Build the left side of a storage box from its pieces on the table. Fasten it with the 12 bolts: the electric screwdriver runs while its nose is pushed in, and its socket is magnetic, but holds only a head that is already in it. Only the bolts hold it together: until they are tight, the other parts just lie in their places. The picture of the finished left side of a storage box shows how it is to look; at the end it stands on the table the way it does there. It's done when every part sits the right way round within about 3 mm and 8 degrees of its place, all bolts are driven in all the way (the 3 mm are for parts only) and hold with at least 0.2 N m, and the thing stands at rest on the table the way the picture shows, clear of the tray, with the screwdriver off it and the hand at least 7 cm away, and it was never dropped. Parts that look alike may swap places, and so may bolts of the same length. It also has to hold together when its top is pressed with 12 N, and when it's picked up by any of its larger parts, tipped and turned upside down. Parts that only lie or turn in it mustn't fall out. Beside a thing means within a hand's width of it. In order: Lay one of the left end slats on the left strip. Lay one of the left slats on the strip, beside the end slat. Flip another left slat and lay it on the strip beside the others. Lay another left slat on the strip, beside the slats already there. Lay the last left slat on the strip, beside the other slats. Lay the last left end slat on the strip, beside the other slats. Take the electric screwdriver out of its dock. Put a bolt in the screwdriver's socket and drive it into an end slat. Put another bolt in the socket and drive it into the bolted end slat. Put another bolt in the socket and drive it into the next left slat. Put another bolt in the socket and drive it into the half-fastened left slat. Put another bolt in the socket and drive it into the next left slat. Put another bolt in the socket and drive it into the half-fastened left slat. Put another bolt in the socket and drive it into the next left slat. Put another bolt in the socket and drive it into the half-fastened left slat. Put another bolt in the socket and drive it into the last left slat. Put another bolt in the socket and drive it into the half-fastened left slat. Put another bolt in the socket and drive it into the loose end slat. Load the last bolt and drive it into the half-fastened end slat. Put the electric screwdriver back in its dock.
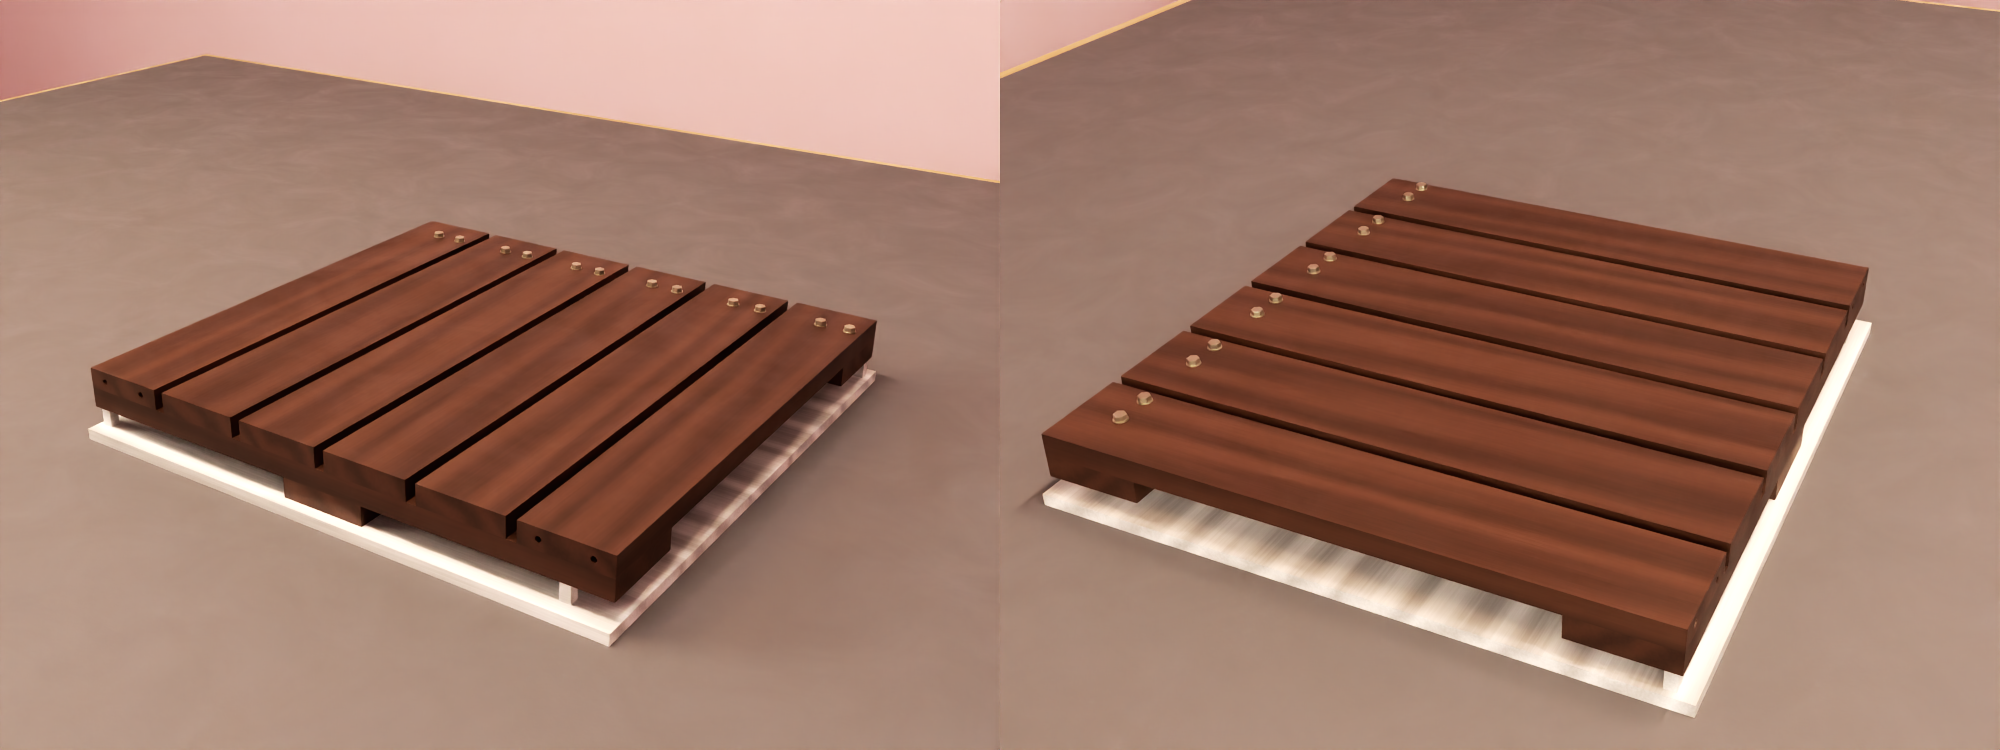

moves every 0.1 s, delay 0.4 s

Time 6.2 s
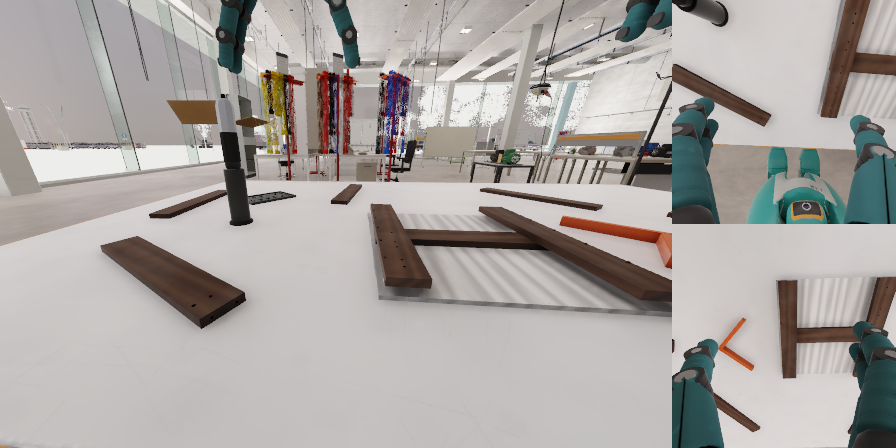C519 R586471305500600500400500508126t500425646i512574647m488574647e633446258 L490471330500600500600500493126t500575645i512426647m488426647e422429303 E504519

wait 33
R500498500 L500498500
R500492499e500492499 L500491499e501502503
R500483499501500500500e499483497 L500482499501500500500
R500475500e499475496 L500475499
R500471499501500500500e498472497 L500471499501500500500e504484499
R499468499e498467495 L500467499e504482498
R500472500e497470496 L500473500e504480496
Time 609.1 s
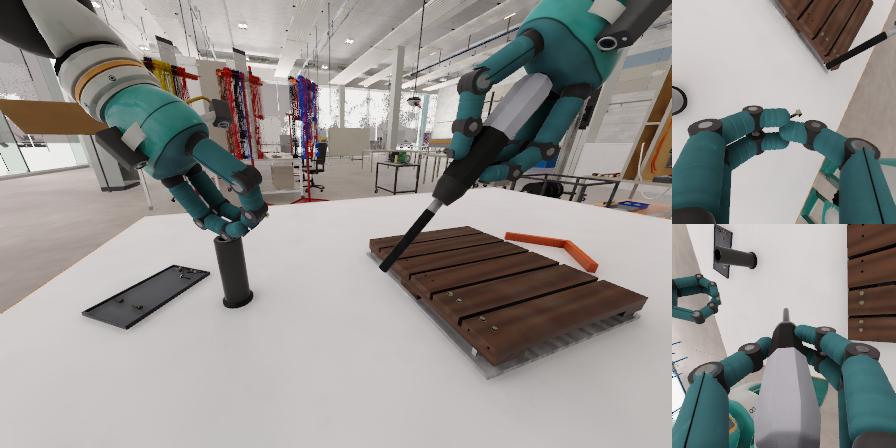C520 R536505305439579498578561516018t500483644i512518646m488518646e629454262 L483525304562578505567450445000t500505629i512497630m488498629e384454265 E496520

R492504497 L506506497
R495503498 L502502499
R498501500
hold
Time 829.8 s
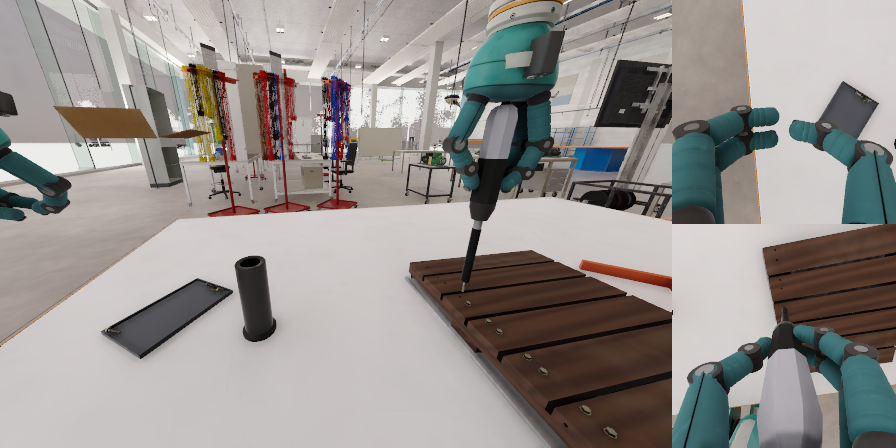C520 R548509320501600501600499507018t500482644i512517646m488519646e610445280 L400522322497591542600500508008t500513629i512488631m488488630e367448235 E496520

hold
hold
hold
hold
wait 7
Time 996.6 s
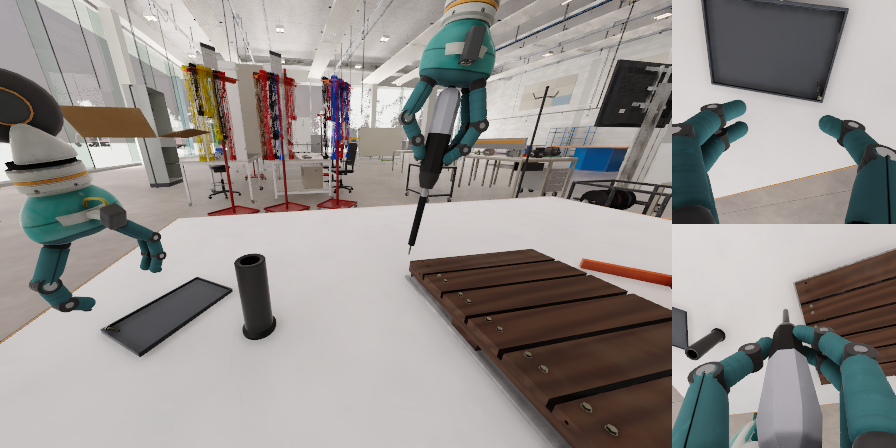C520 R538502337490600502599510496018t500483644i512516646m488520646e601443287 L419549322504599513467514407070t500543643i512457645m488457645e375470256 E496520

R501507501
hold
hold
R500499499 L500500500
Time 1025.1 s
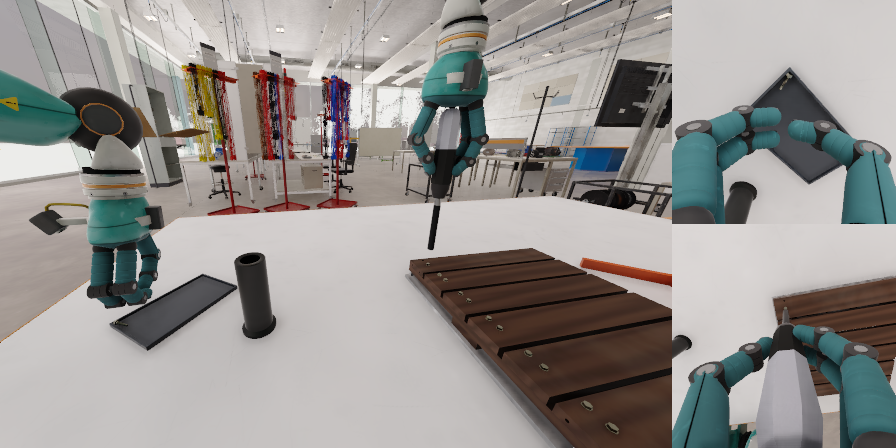C520 R543508343500600503600500507018t500483644i512516646m488520646e597445289 L429552318496600492469507595006t500512630i512489631m488489631e384479267 E496520

L497499503501538497500t500505500i500495500m500495500
Ri500478491 L497499503501545496500i500496500
L496499502502550496500t500506500i500494500m500494500
L496499502502551497500i500495500m500495500
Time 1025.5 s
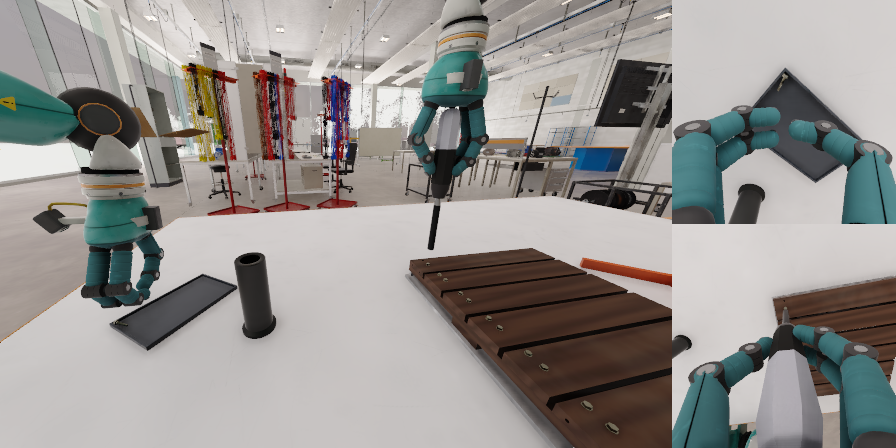C520 R543508343500600503600500507018t500483644i512516646m488520646e597445289 L429552318497600493482507598008t500513629i512488631m488488631e383479266 E496520

L496499503502551498500t500506500i500494500m500494500
L496499503502551498500i500495500m500495500
L496500503502551499500t500506501i500494500m500494500e497494497
L496500503503551499500t500505500i500495500m500495500
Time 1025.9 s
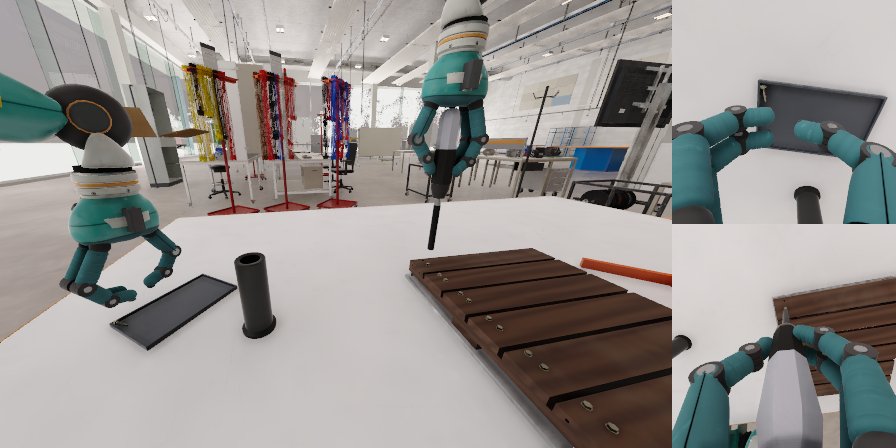C520 R543508343500600503600500507018t500483644i512516646m488520646e597445289 L427551319498600496545504589019t500519629i512483631m488483631e382478265 E496520

L496499504503551499500t500506500i500494500m500494500
L495499503503551500500t500505500i500495500m500495500
L496499503503551501500t500505500i500495500m500495500
L496499502504550502500t500505502i500495502m500495502
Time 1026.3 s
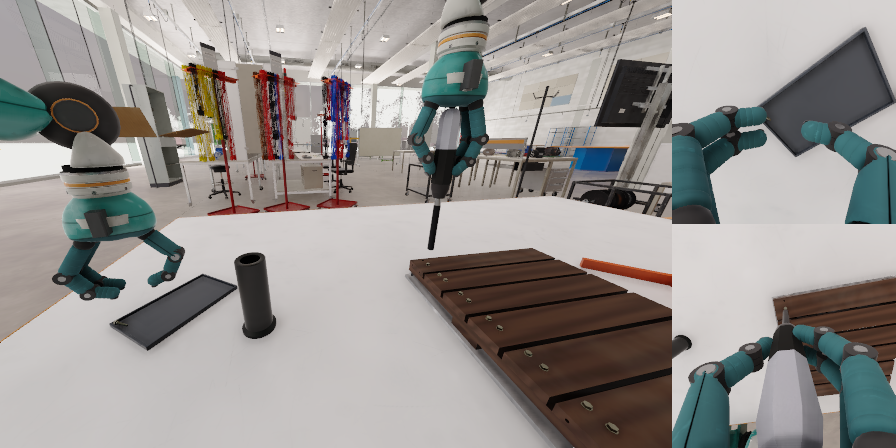C520 R543508343500600503600500507018t500483644i512516646m488520646e597445289 L426551321499600500594501533031t500525630i512476631m488476631e381476263 E496520

L495499502504551502500i500495504m500495504
L495499503504551502500t500505506i500495506m500495506
L496499503504550503500t500505507i500493508m500493508
Rt500527486 L496499503504550504500t500505507e497494497
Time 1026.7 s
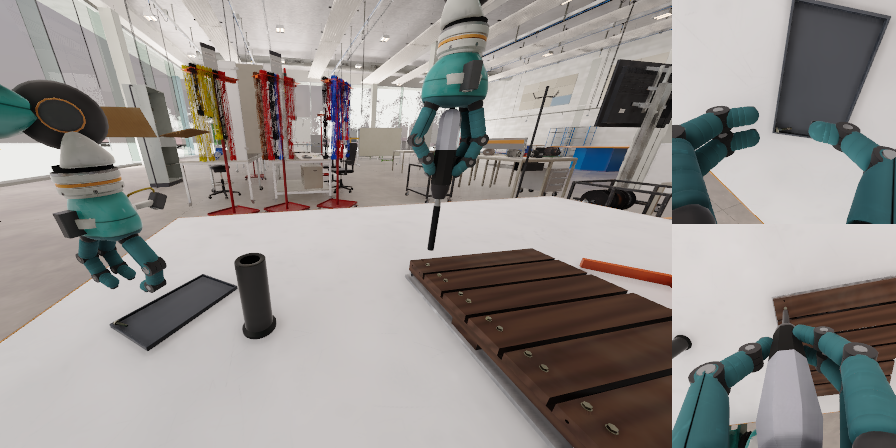C520 R543508343500600503600500507018t500483644i512516646m488520646e597445289 L424551322501600504591501459044t500531630i512470631m488470631e379475262 E496520

L496499502504548504500t500503505i500495507m500495507
L497498502504542503500t500504505
L497499502503534503500t500504505i500498504m500498504
L498499502502523502500
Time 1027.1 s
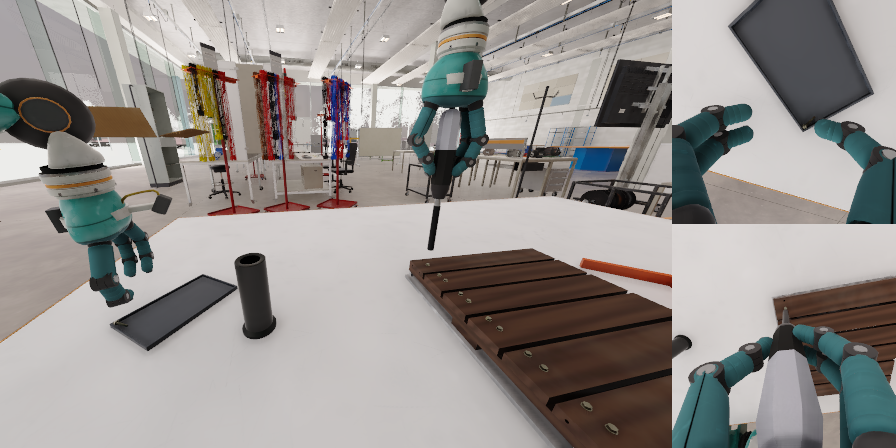C520 R543508343500600503600500507018t500483644i512516646m488520646e597445289 L422550324503600509538507408058t500537635i512463637m488463637e377474260 E496520

L499500501501513501500
hold
hold
hold
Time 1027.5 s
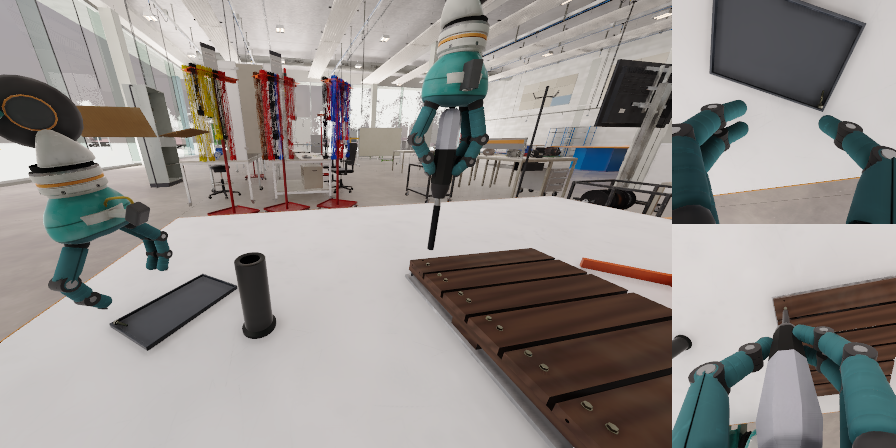C520 R543508343500600503600500507018t500483644i512516646m488520646e597445289 L421550325504599512476513404069t500543643i512457644m488457644e376472259 E496520

hold
hold
hold
hold
hold
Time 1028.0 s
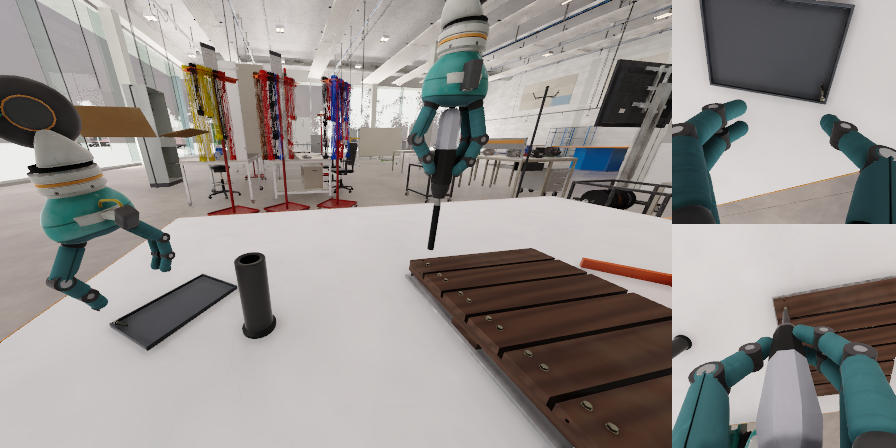C520 R543508343500600503600500507018t500483644i512516646m488520646e597445289 L420550325505599513465514407071t500544645i512457645m488457645e376472258 E496520

hold
hold
hold
Ri500478490
hold
hold
hold
hold
hold
hold
hold
Rm500476489
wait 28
L501502499
L503505498
L506509497
L507511497
L506511497
L504509498
L502505500
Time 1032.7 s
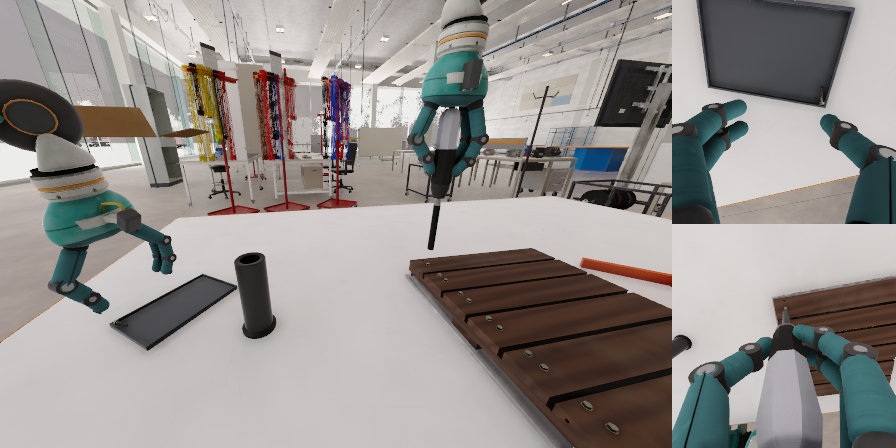C520 R543508343500600503600500507018t500483644i512516646m488520646e597445289 L421551325505599513465514407071t500544645i512457645m488457645e376473259 E496520

L501502502
L501501503
L502501503
L503501504
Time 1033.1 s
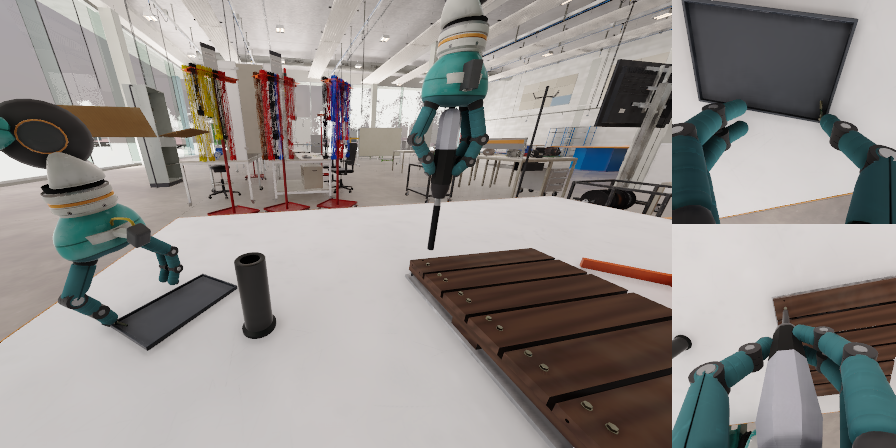C520 R543508343500600503600500507018t500483644i512516646m488520646e597445289 L424556323505599513465513407071t500544645i512457645m488457645e377475259 E496520

R500499500 L504501505
L504502506t500498500
L503501507
L504500507
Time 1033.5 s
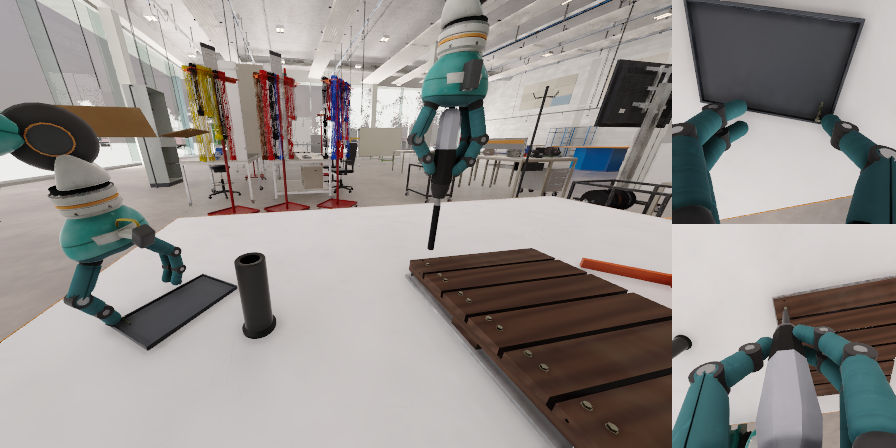C520 R543508343500600503600500507018t500483644i512516646m488520646e597445290 L424556325505599512465513407072t500546644i512457645m488457645e378476260 E496520

L504500507
L504499507
L503497506t500499500i500501500m500501500
L502494503500497500500t500500499i500501499m500501499
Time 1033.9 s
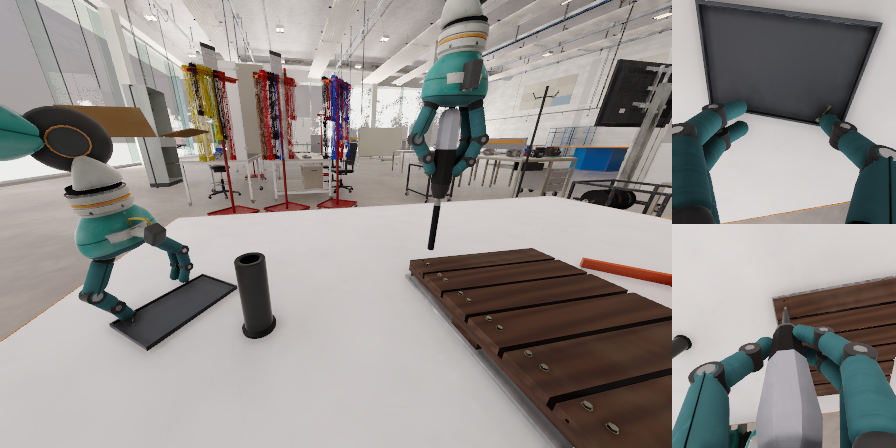C520 R543508343500600503600500507018t500483644i512516646m488520646e597445289 L426557327505599512465513407070t500544644i512457645m488457645e380477262 E496520

L501491501500492499500t500499498i500502498m500502498
L501491499499480498500t500495500i500504500m500504500
L501494497497468497500t500488499i500508499m500508499
L501497496496459497500t500479495i500516497m500516497e502498502
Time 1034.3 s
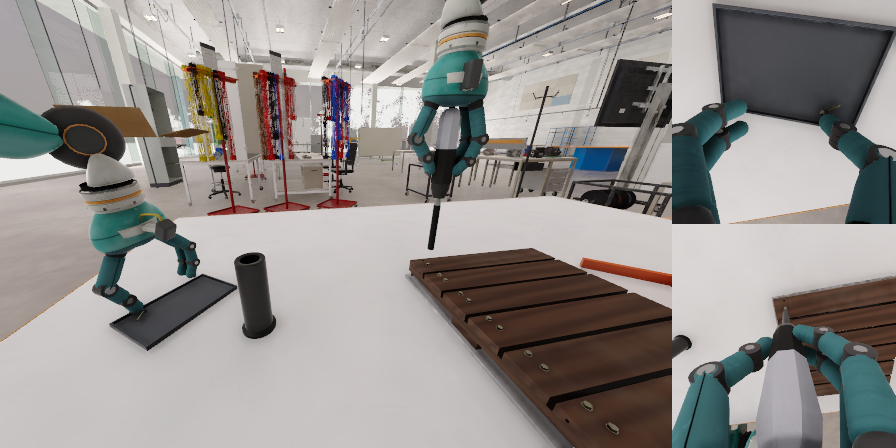C520 R543508343500600503600500507018t500483644i512516646m488520646e597445289 L427556330505599512466513407069t500543644i512457645m488457645e382478265 E496520

L502499495496453496500t500480494i500515496m500515496
L502500495496450496500t500482493i500515496m500515496
L501501495496450497500t500492496i500508497m500508497
L501499496496450497500t500496497
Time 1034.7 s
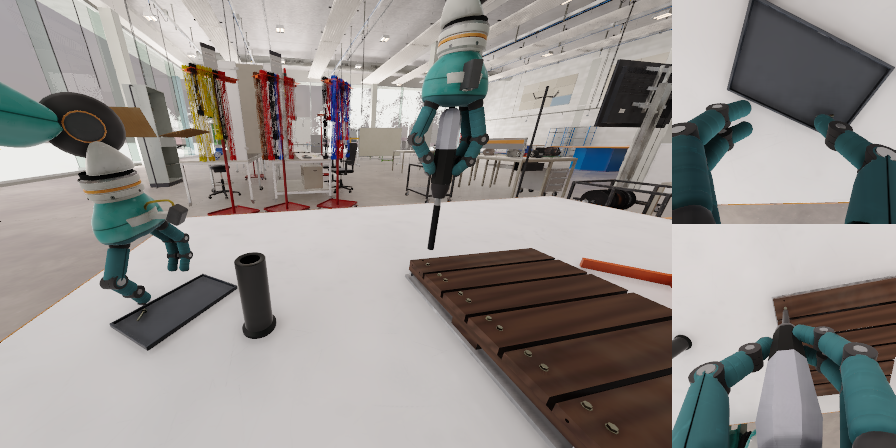C520 R543508343500600503600500507018t500483644i512516646m488520646e597445289 L428553329504599511501511401055t500535643i512463644m488463644e382477265 E496520

L501499496497450498500t500501499i500500499m500500499
L501500496497450499500t500500499i500500499m500500499
L501499496497450499500t500495493i500512485m500512485e502499503
L501499496497450499500t500491483i500513484m500513484
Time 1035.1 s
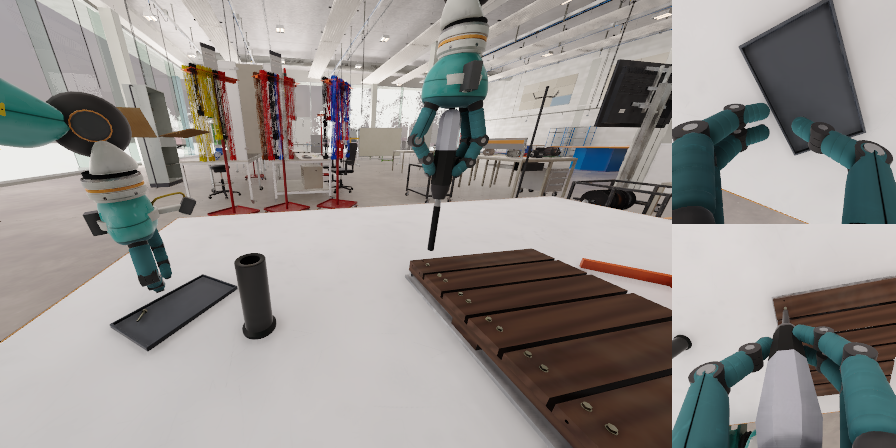C520 R543508343500600503600500507018t500483644i512516646m488520646e597445289 L428553327502600508568504427019t500516636i512479639m488479639e382477265 E496520

L501499495498449499500t500491485
L502500495498449500500t500486490i500513495m500513495
L501500496498450501500t500504508i500497506m500497506
L501499496498450502500t500506508i500497505m500497505
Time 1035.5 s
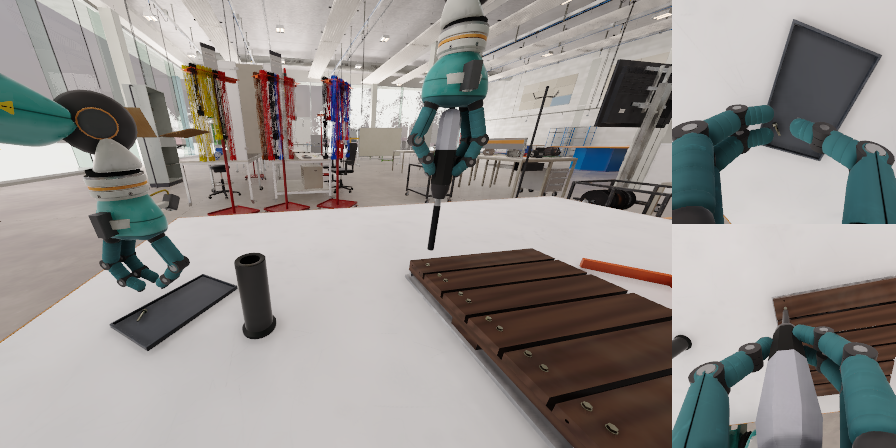C520 R543508343500600503600500507018t500483644i512516646m488520646e597445289 L429552326500600503600500493008t500512631i512487631m488487631e383478266 E496520

L501499496499450502500t500508507i500494505m500494505
L502500496499450502500
L502500496499450502500
L501500496499452503500t500501501
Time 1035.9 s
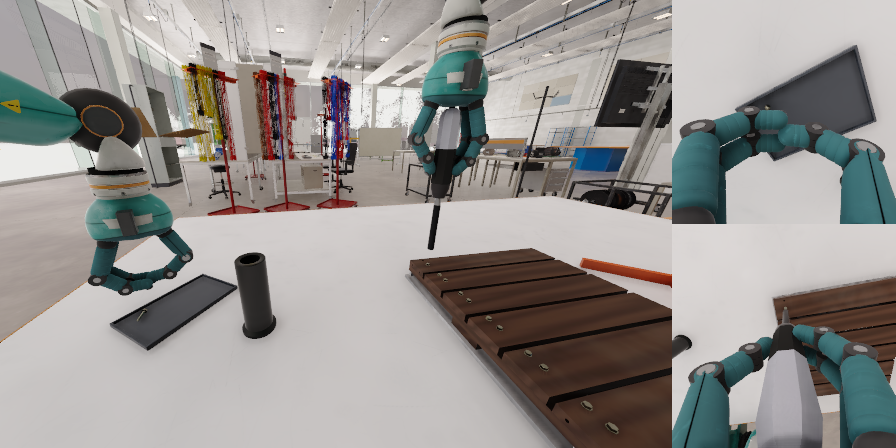C520 R543508343500600503600500507018t500483644i512516646m488520646e597445289 L429552324498600500577502563000t500506624i512493627m488493627e384479267 E496520

L501500496499456503500e502499502
L500500497500467503500
L500499498500479502500
hold
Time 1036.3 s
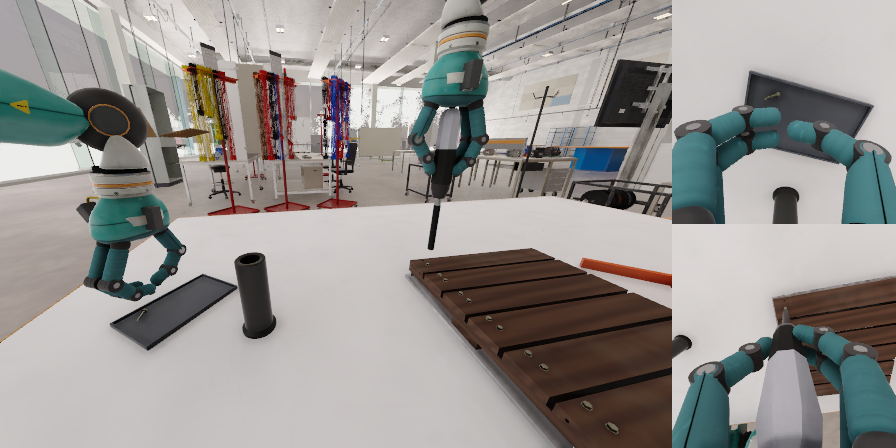C520 R543508343500600503600500507018t500483644i512516646m488520646e597445289 L430552322496600496514504599006t500512629i512489630m488489630e385481267 E496520

L500500500500497500500
hold
hold
hold
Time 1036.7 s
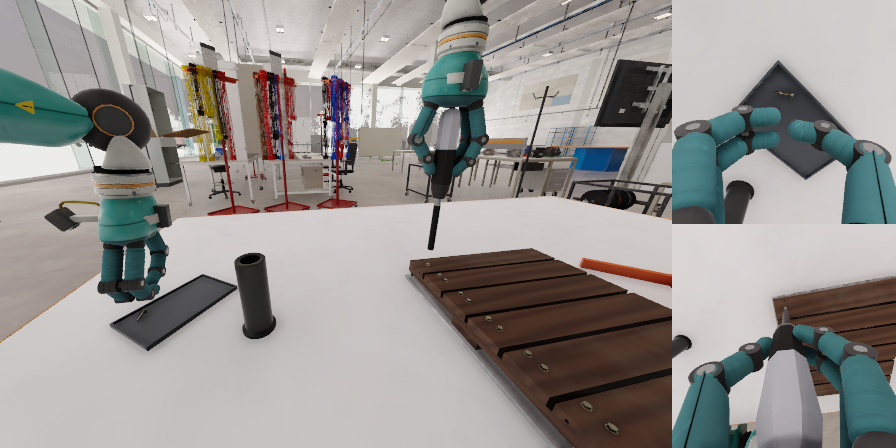C520 R543508343500600503600500507018t500483644i512516646m488520646e597445289 L430552321495600494471504596006t500512629i512489631m488489631e385481268 E496520

hold
hold
hold
hold
hold
hold
hold
hold
hold
hold
hold
hold
hold
hold
hold
hold
hold
Ri500477490
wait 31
Rt500527487
hold
L500500500500501500500
Rt500527486 L500500499499506500500
L500500497498513499500
L499500495498523498500
L499500493497532497500
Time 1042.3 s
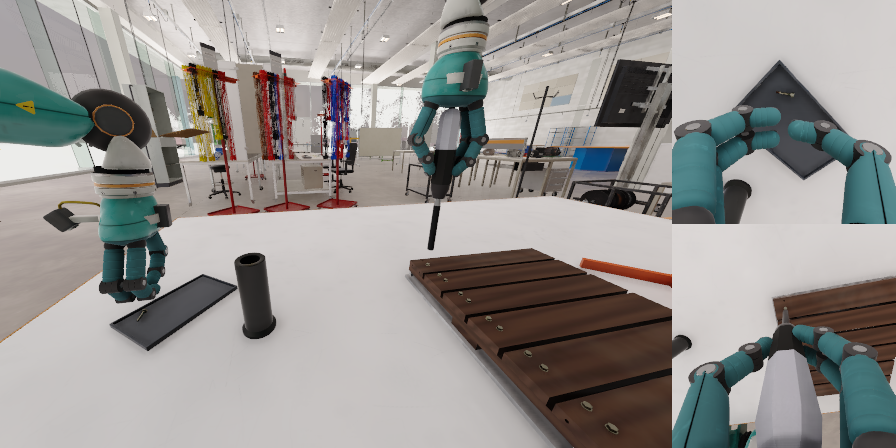C520 R543508343500600503600500507018t500482645i512516646m488520646e597445289 L430552321495600494470504595006t500512629i512489631m488489631e385481268 E496520

L499499492496537497500
L500498492496536497500
L500499494497528498500
L499500496498518498500
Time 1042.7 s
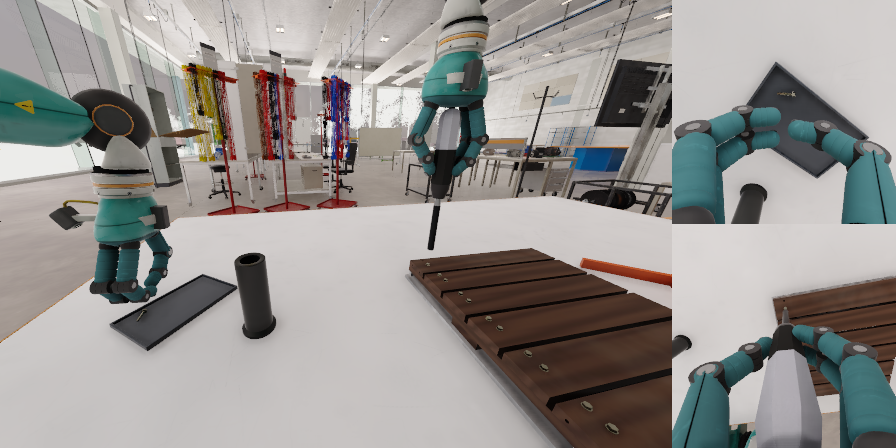C520 R543508343500600503600500507018t500482645i512516646m488520646e597445289 L430552319495600493489507599006t500512629i512489631m488489631e385480268 E496520

L499500499499508499500
L500500500
hold
L500500500500500500500
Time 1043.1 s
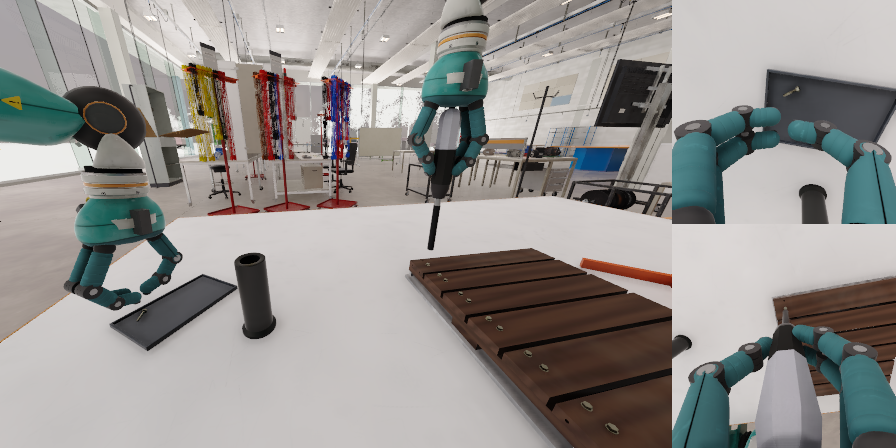C520 R543508343500600503600500507018t500482645i512516646m488520646e597445289 L430552316495599490538511592006t500512629i512489631m488489631e384480267 E496520

hold
hold
hold
hold
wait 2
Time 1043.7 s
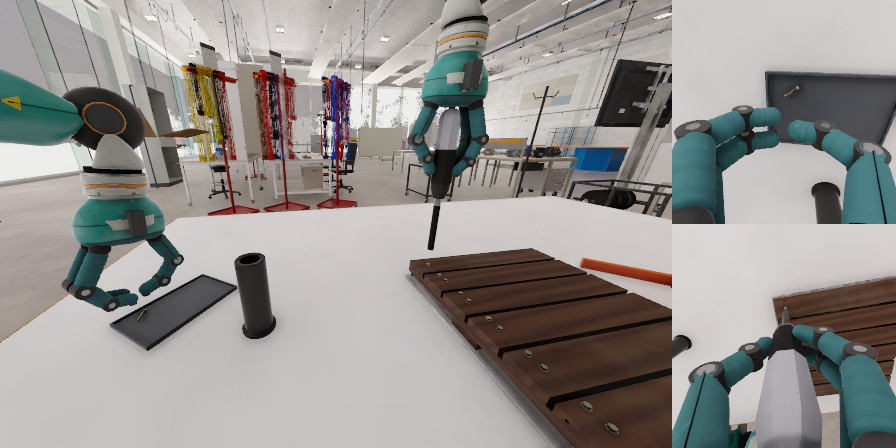C520 R543508343500600503600500507018t500482645i512516646m488520646e597445289 L430552316495599489545512588006t500512629i512489631m488489631e384480267 E496520

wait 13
L500502500
L499505500
L497510500
L496513501
L496515501500501500500
L496515501
L497514501
L499511500
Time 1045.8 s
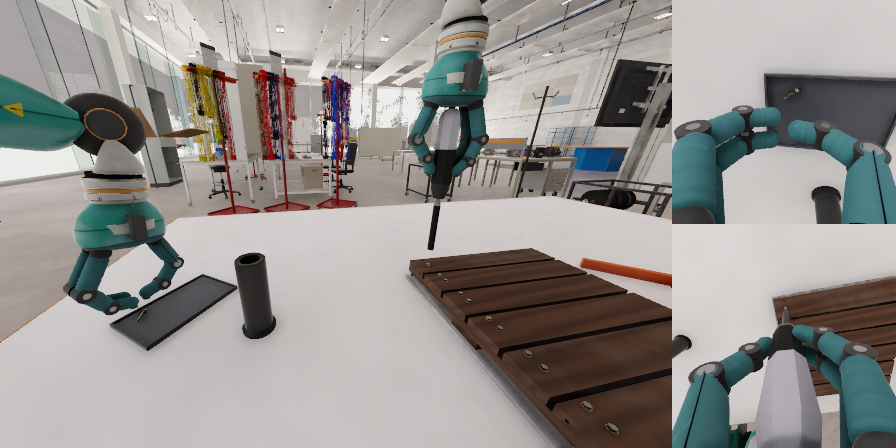C520 R543508343500600503600500507018t500482645i512516646m488520646e597445289 L429554316495599489545512588006t500512629i512489631m488489631e384481267 E496520

L500508500
L500506500
L500504500
hold
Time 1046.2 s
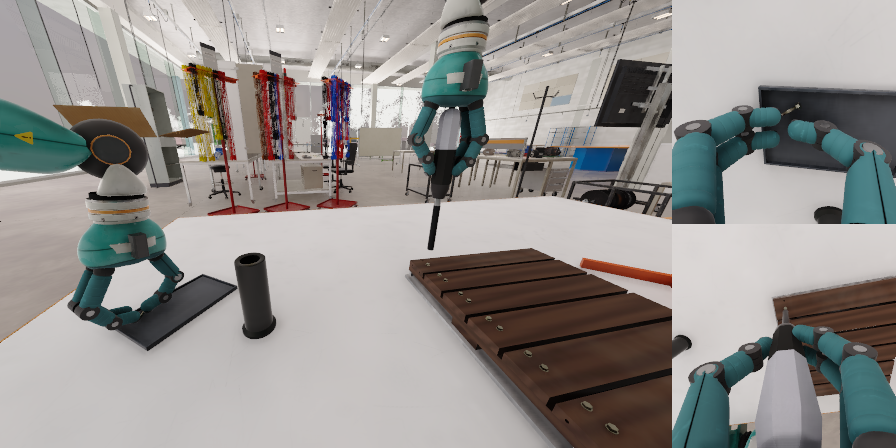C520 R543508343500600503600500507018t500482645i512516646m488520646e597445289 L427560317495599489546512588006t500512629i512489631m488489631e385484267 E496520

hold
Lt500501502
hold
hold
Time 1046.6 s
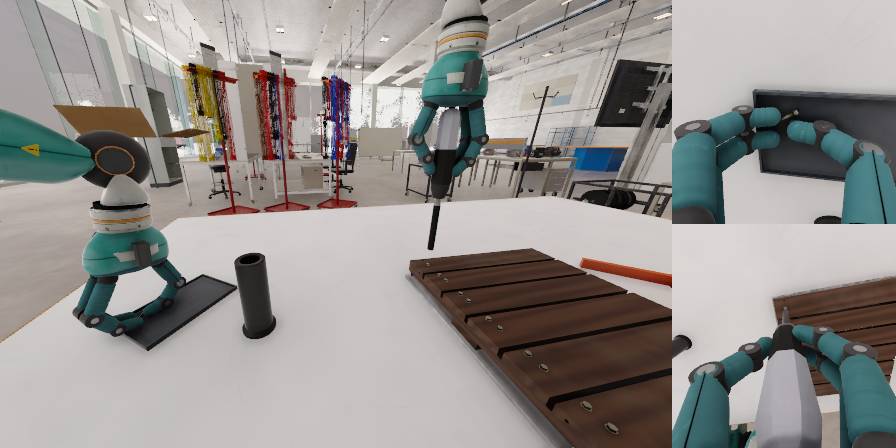C520 R543508343500600503600500507018t500482645i512516646m488520646e597445289 L427563317495599489546512588005t500511628i512489631m488489631e385485267 E496520

Lt500502503
hold
Lt500503503
Lt500497502i500505500m500505500
Lt500496501
L499503499i500505500m500505500
Li500502500m500502500
Lt500499499i500502498m500502498
Lt500495497i500505497m500505497
Lt500491494i500508495m500508495
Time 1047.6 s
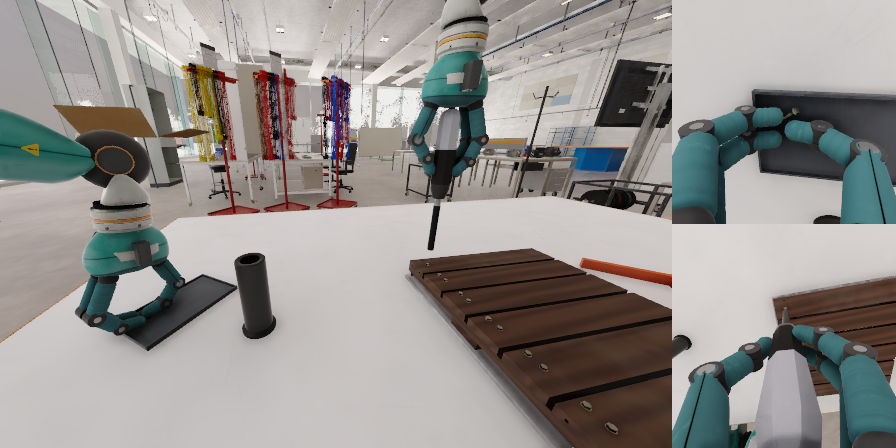C520 R543508343500600503600500507018t500482645i512516646m488520646e597445290 L427563317495599490546511588000t500508629i512492631m488492631e385485267 E496520

hold
L500501499i500509496m500506497
L500498499t500494496i500506498m500504498
L500496499t500496498i500504499m500502500
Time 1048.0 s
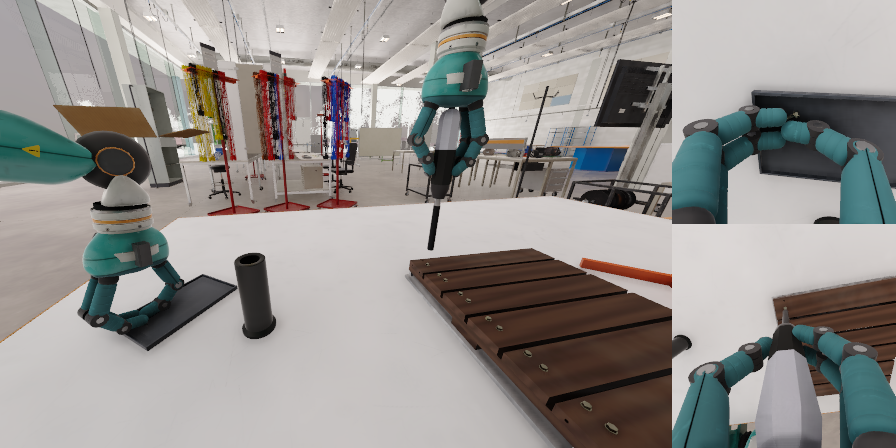C520 R543508343500600503600500507018t500482645i512516646m488520646e597445290 L427563317495599490546512588000t500506628i512494630m488495629e385485267 E496520

L500492499t500498499i500503500m500501500
L500488500t500497498i500503499
L500486500t500496498m500503499
L500488500t500495497i500504498
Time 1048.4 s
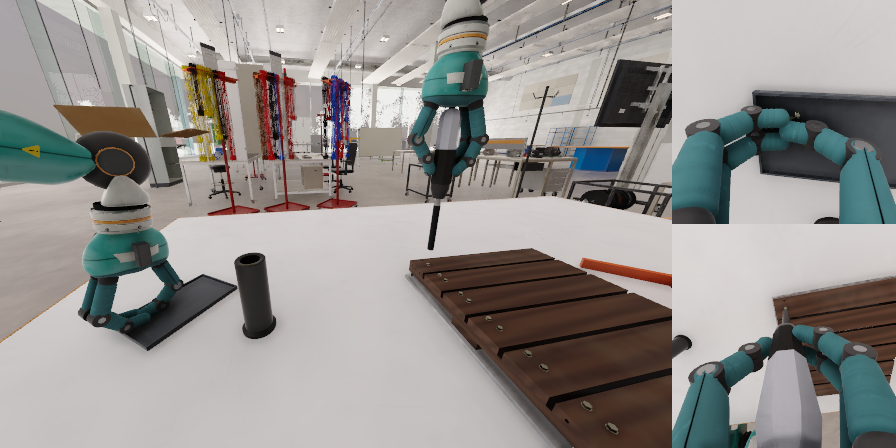C520 R543508343500600503600500507018t500482645i512516646m488520646e597445289 L427563317495599489546512588000t500505628i512496629m488498628e385485267 E496520

L500492500m500503498
L500495500
Lm500503498
Lt500495497i500505498m500504498
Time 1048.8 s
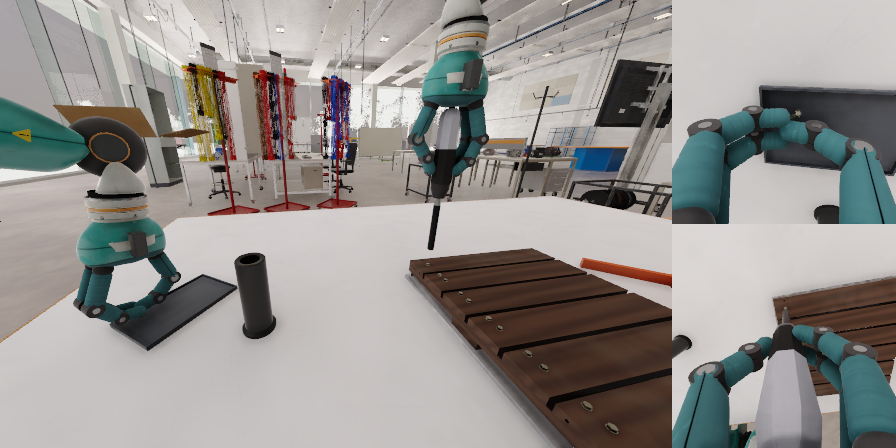C520 R543508343500600503600500507018t500482645i512516646m488520646e597445289 L427558317495599489546512588000t500505628i512497630m488497629e384483266 E496520

Lt500494496i500505497
hold
hold
hold
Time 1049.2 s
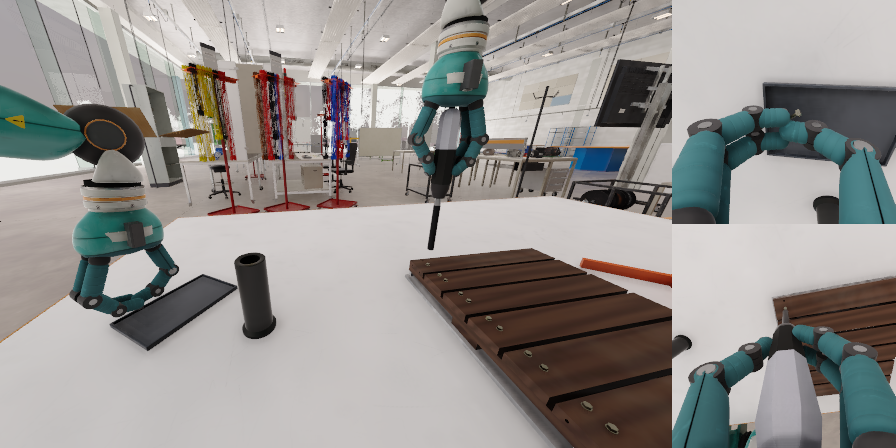C520 R543508343500600503600500507018t500482645i512516646m488520646e597445289 L427556317495599489546512588000t500505628i512497630m488498629e384482266 E496520

hold
Lt500493496i500506497
hold
Lt500494496i500505497
Lt500495497i500504498m500503499
Lt500496497
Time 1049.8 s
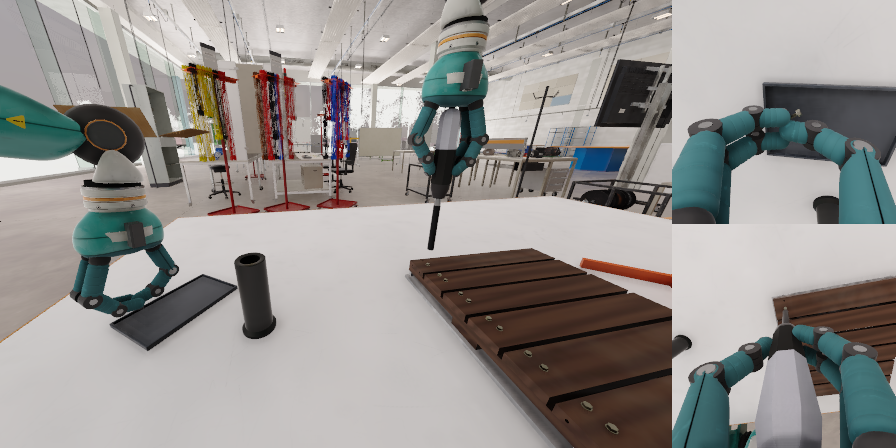C520 R543508343500600503600500507018t500482645i512516646m488520646e597445289 L427556317495599489546512588000t500505629i512497630m488498629e384482266 E496520

hold
Li500503498m500502498
hold
hold
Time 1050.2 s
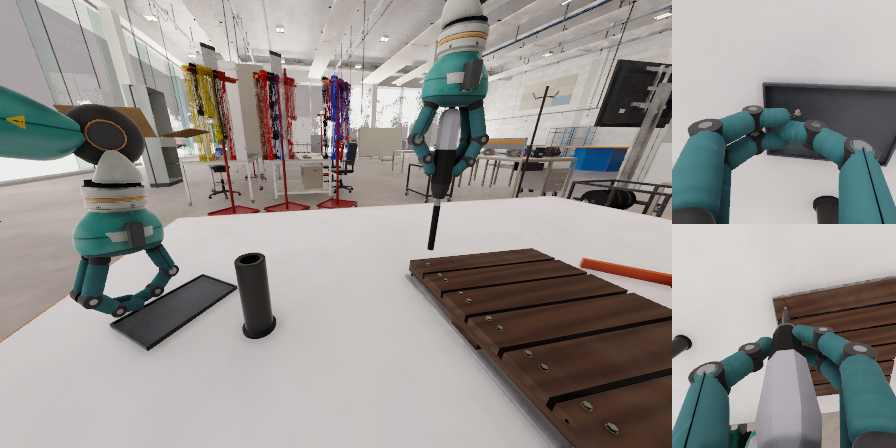C520 R543508343500600503600500507018t500482645i512516646m488520646e597445289 L427556317495599489546512588000t500504629i512497630m488498630e384482266 E496520

Lt500495497i500504498m500504498
Li500505497
hold
Li500504498m500503498
R498499498500500501500 L500498499t500496497
R495499495500500503500 L501494498
R490498489500499506500 L504488497500502499500
R484497483500499510500 L507482494500506497500
R479496478500498513500e514499491 L511479491502512493500
R473496473500498516500m500476490 L515478489503521488500
R470496471500498517500 L519481486505530484500
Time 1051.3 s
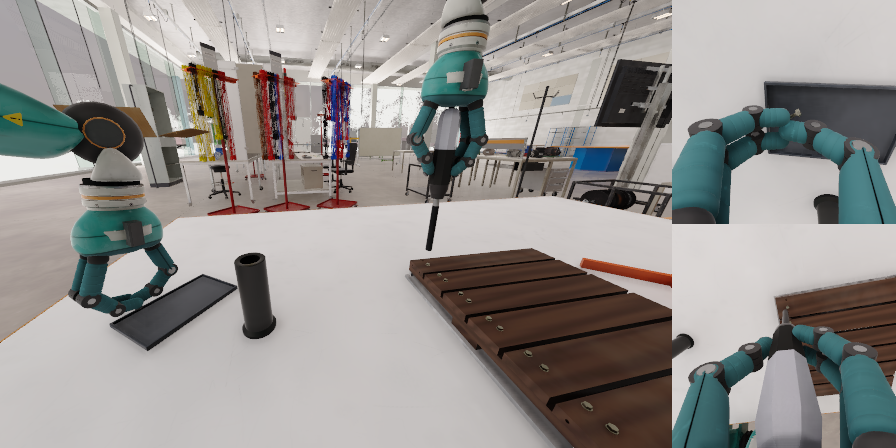C520 R542508342498600503600502507018t500482645i512516646m488520646e598445289 L428555316495599489546512588000t500504629i512497630m488498630e384481266 E496520

R470497470500497518500 L523486483508537480500
R470495470500497518500 L525488483511541478500
R469495469500498518500 L525488483515542478500
R469496469500498518500 L524489483518541479500e485498476
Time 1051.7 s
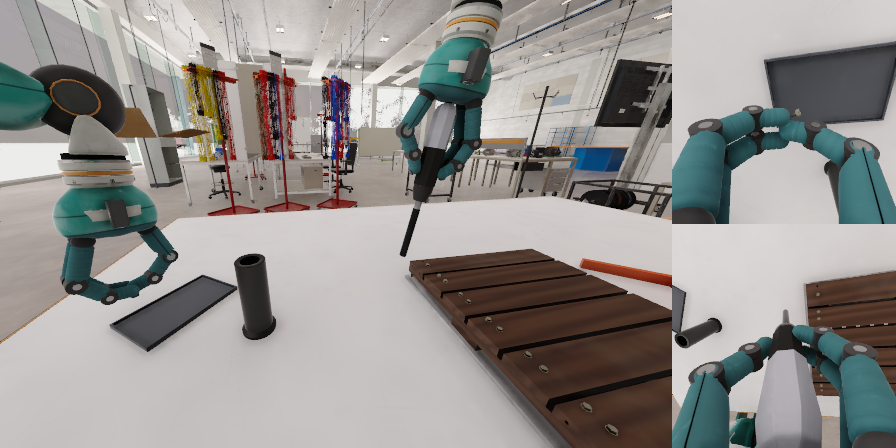C520 R533507333479598503597520510018t500482645i512516646m488520646e604446285 L432546313503600492562504578000t500504629i512497630m488498630e380477263 E496520

R469497468501498518500 L523490482522540480500
R469496469501498518500e508507495 L522490483523537481500
R469496471501498518500 L520490484522532483500
R471497474501498516500 L516492488519525487500
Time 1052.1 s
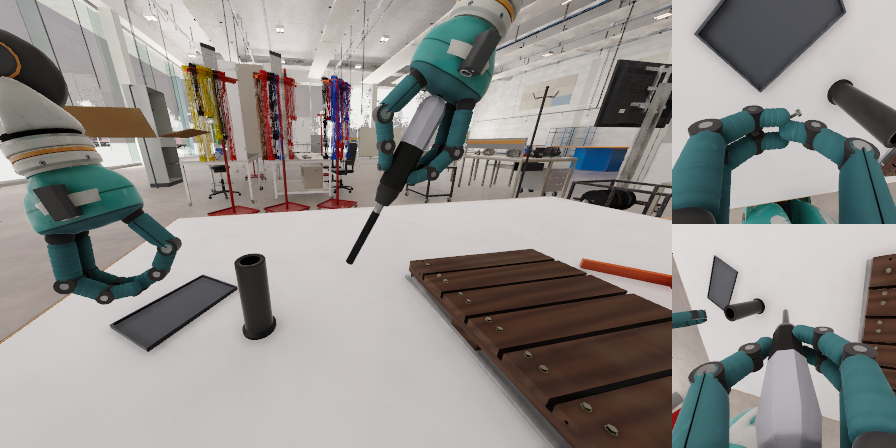C520 R519505320455589502588545513018t500482645i512516646m488520646e610449282 L444541306531595498591471528000t500504629i512497630m488498630e374477254 E496520

R475499478501498513500 L511494492514517491500
R479503484500498509500 L507497496508510495500
R484506491500499505500 L503499499503504498500
R488506496500500503500 L501500500501501499500
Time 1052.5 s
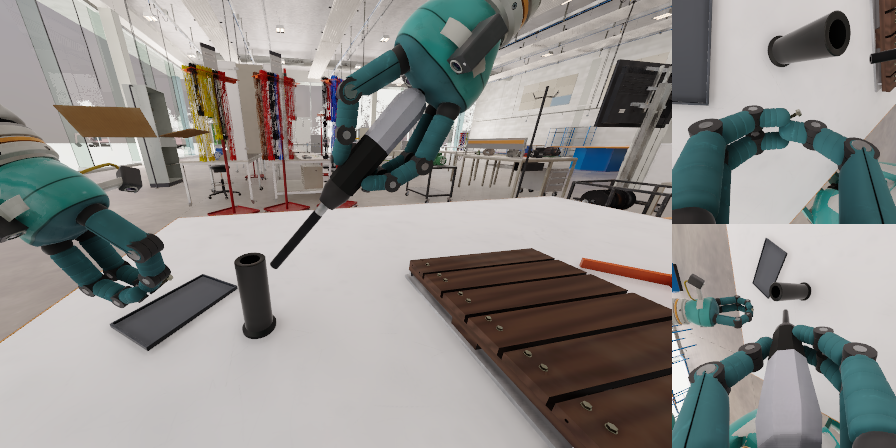C520 R504504306433574502573566516018t500482645i512516646m488520646e614453280 L454536299556583503578448466000t500504629i512497630m488498630e368477244 E496520

R493504498
R496503499
hold
hold
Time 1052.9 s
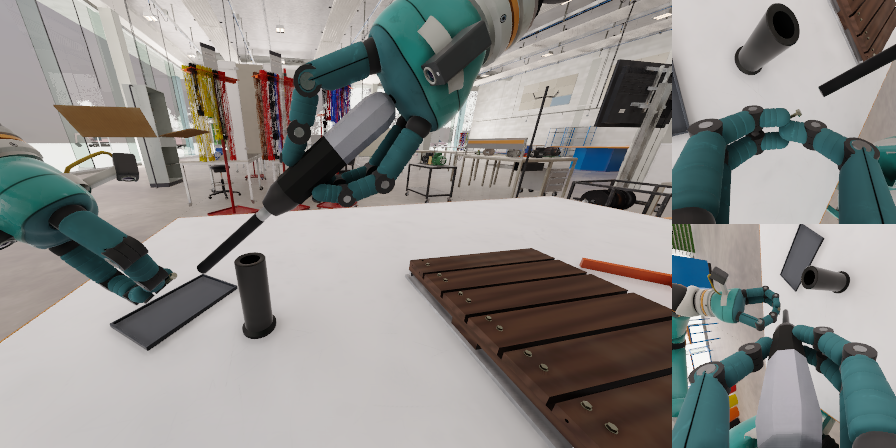C520 R495504299423564501563576519018t500483645i512516646m488520646e612456282 L458534296564577504566448446000t500504629i512497630m488498630e368479242 E496520

hold
hold
hold
hold
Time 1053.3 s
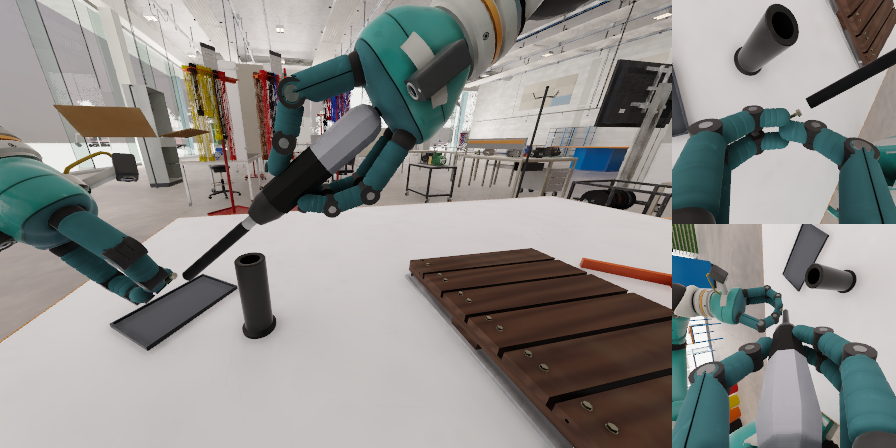C520 R492506299422563501562576518018t500483645i512516646m488520646e610457284 L458534296564577505566448446000t500504629i512497630m488498630e367479241 E496520

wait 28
R500499500
R499499500
R498498500i500477489e497495501
R497498500
R496497500
R496499499
R496498499 L500499500
R496499500
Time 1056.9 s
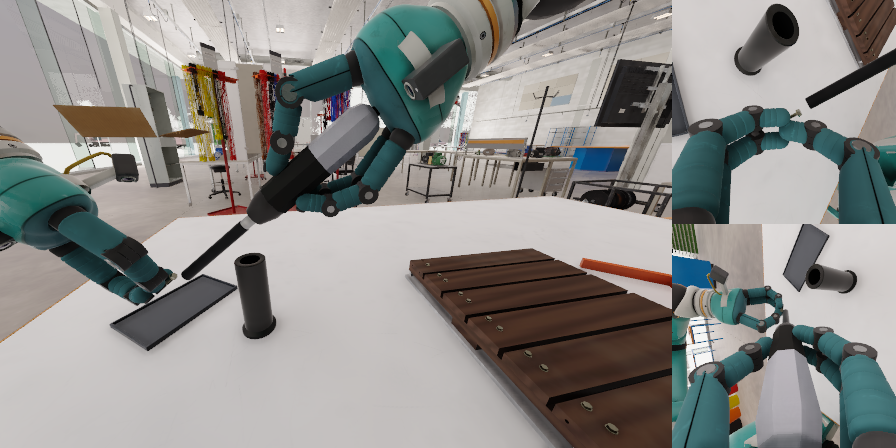C520 R492506299422563501562576518018t500483645i512516646m488520646e610457284 L458534296564577505566448446000t500504629i512497630m488498630e367479241 E496520

R497500500
R498501500
R498501500499501500500
R499501500498502500500
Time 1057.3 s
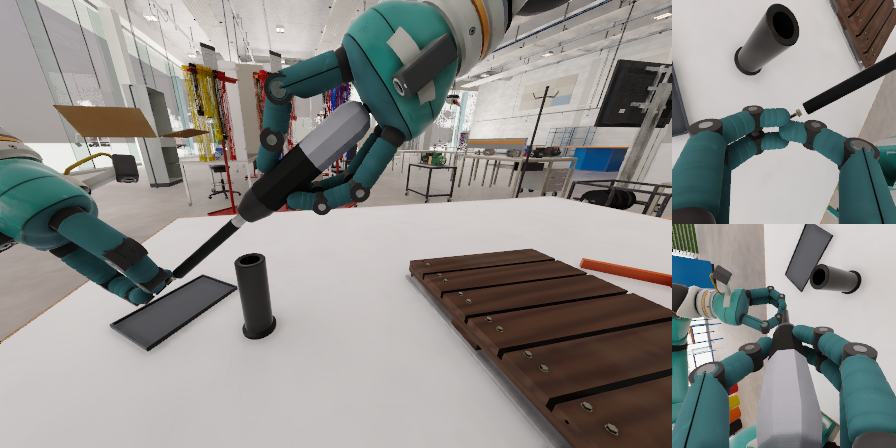C520 R490505299422563501562576518018t500483645i512516646m488520646e608456285 L458534296564577505566448446000t500504629i512497630m488498630e367479241 E496520

R499500499495504500500
R499500499490508500500
R499501500486512499500
R499501500483514499500
